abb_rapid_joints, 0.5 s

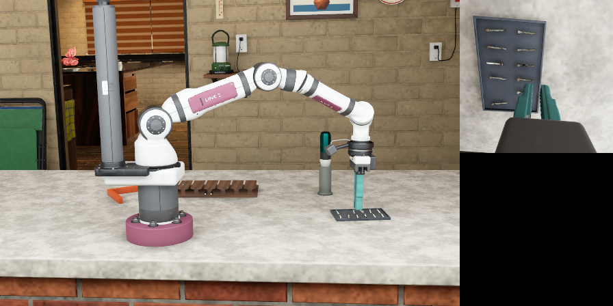R joints 73 64 55 -21 73 -9, 157 -512 44, -1 2 -100, -99 -10 1, 10. Camera -1460 -347 487, 98 11 -18, 11 -99 -2
MoveAbsJ [73.0,63.7,55.2,-20.6,73.3,-9.2], vmax, fine, tool0;
g_MoveTo 10.1;

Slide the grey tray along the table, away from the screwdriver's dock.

MoveAbsJ [74.3,67.7,52.3,-18.9,69.6,-10.9], vmax, fine, tool0;
